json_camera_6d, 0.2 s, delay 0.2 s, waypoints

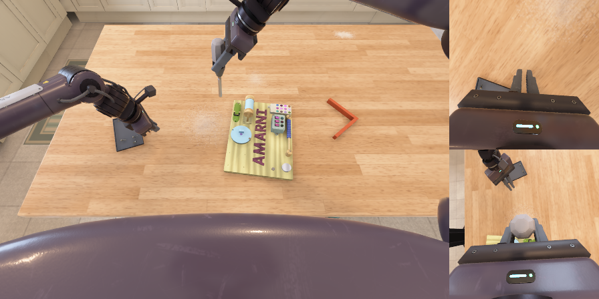R -21 -238 548, -56 38 73, 0 -89 46, 34. L -248 -81 713, 19 20 96, 56 78 -28, 9. Base. Head 0 62. Camera 639, 0 -46 -89
{"right": {"position": [-0.021, -0.238, 0.548], "rotation": [-0.825, -0.261, -0.501, 0.001, -0.887, 0.461], "gripper": 0.034}, "left": {"position": [-0.248, -0.081, 0.713], "rotation": [0.805, -0.593, -0.037, 0.561, 0.779, -0.279], "gripper": 0.009}, "base": [0.000, 0.000, 0.000], "head": [-0.001, 1.082]}

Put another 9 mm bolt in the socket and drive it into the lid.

{"right": {"position": [-0.049, -0.222, 0.533], "rotation": [-0.817, -0.267, -0.512, -0.003, -0.885, 0.466], "gripper": 0.000}, "left": {"position": [-0.369, -0.108, 0.731], "rotation": [0.913, -0.393, 0.113, 0.405, 0.832, -0.380], "gripper": 0.010}, "base": [0.000, 0.000, 0.000], "head": [0.000, 1.080]}
